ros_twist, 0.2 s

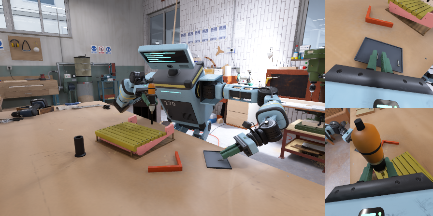R 541 129 976, 30 77 -56, 93 -37 0, 35. L 512 498 792, 50 -70 -50, -81 -58 0, 13. Base. Camera 1240 719 1153, -78 -59 -22, -60 80 0

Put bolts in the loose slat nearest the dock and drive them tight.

right_twist: {linear: {x: 0.009, y: 0.188, z: -0.016}, angular: {x: 0.01, y: 0.00, z: 0.32}}
right_gripper: {position: 0.000}
left_twist: {linear: {x: 0.000, y: 0.000, z: 0.000}, angular: {x: 0.00, y: 0.00, z: 0.00}}
left_gripper: {position: 0.013}
cmd_vel: {linear: {x: 0.000, y: 0.000}, angular: {z: 0.00}}
